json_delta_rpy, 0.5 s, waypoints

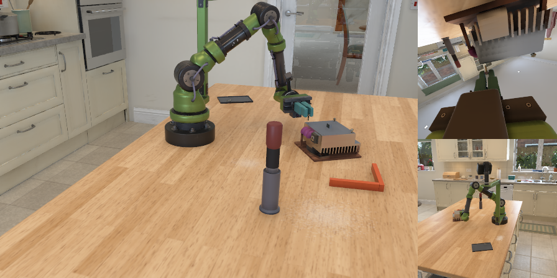R 375 66 113, 49 -87 0, 87 49 5, 8. Camera 464 -1164 485, -30 88 -36, 95 32 0

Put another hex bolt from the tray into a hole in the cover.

{"arm": {"position": {"x": 0.2, "y": 0.9, "z": -4.6}, "rotation": {"roll": 0.2, "pitch": 0.0, "yaw": 0.0}, "grip": 0.00}}
